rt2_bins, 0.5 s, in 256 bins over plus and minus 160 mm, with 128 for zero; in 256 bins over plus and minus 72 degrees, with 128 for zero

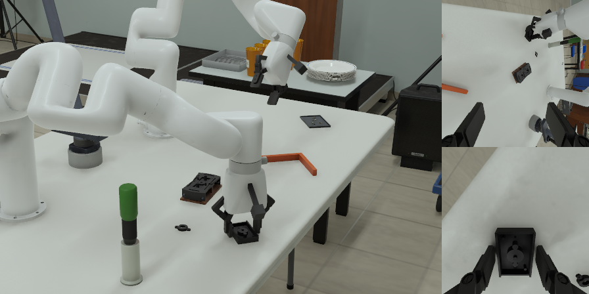R 602 -156 25, 0 0 -100, -69 -72 0, 63. L 465 247 230, 0 -71 -71, -26 -68 68, 89. Camera 1199 -1410 786, -43 82 -37, 88 47 2

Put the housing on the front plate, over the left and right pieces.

0 128 128 128 128 128 128 138 128 128 128 128 128 128 0
